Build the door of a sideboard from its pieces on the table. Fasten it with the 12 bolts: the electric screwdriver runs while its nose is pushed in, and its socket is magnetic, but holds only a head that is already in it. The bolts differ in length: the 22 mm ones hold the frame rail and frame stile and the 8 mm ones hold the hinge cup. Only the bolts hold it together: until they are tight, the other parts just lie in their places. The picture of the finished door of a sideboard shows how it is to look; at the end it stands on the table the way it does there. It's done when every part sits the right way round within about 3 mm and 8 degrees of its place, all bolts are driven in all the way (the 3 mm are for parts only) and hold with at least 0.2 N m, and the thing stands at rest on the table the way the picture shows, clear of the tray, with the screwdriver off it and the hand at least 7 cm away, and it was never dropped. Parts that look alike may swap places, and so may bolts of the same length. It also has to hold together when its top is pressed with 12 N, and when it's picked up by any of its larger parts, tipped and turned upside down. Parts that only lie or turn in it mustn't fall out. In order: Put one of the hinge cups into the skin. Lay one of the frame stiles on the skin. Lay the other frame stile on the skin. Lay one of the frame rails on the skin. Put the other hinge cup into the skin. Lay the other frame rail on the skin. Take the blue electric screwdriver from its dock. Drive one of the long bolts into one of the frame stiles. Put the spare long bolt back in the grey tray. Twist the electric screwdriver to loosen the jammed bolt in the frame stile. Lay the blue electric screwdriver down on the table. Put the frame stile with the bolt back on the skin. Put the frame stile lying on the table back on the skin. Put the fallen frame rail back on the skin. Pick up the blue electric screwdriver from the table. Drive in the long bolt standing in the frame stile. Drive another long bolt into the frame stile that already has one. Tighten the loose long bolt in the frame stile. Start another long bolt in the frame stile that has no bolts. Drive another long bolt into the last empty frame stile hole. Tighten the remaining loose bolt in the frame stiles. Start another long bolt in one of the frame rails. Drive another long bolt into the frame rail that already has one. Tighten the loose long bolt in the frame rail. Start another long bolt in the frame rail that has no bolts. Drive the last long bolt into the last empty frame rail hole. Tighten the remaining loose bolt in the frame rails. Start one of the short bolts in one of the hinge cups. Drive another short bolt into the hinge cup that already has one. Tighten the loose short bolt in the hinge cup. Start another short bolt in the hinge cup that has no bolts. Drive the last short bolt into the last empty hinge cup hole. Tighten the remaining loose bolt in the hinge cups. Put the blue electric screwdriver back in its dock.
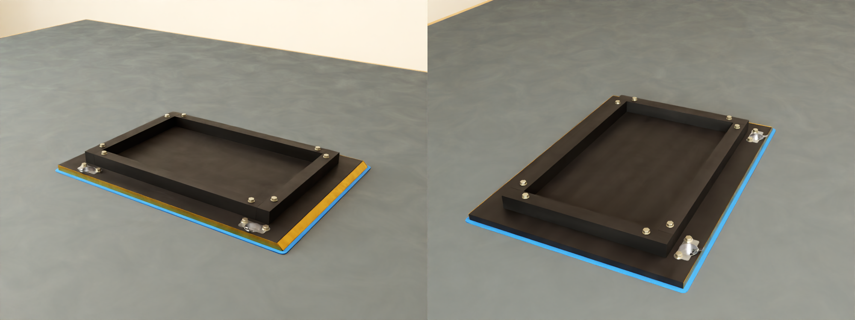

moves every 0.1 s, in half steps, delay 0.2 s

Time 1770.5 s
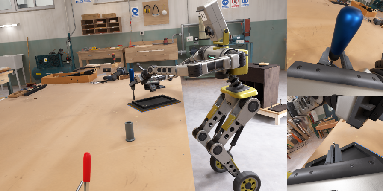C515 R513600673513512402401500487002e560591775 L474590687429550550557500582035e572561618

hold
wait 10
L502500499
L502504499
L502508499
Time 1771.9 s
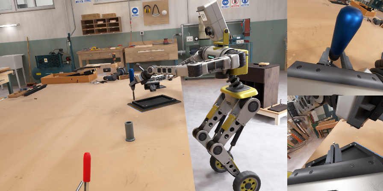C515 R513600673513512402401500487002e560591775 L474590687429550550558499582035e572561618

L501508502
L500506500
hold
L500500500
